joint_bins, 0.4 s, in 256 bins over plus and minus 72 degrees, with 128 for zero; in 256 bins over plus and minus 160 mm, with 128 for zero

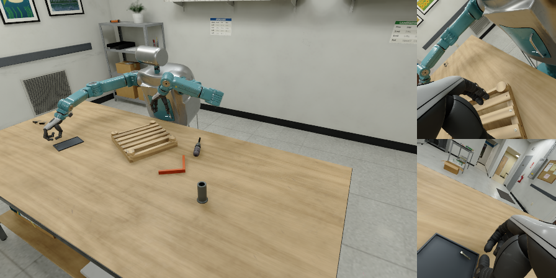R joints 103 32 -86 53 61 -48 56, 816 -293 29, 18 19 -97, 93 -36 10, 1, tips 18 35 106, 19 58 107, 6 44 74. L joints 112 67 -64 121 124 -86 -31, 422 224 174, -1 9 -100, 3 100 9, 85, tips 15 3 125, 24 -97 126, 7 -96 126. Torso joints 109. Base. Camera 1487 1180 761, -75 -45 -49, -50 87 -2

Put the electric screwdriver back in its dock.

129 131 128 133 128 127 128 2 128 128 128 128 128 128 128 128 128 128 130 128 127 128 127 127 216 128 124 128 128 131 128 128 132 128 128 128 128 128
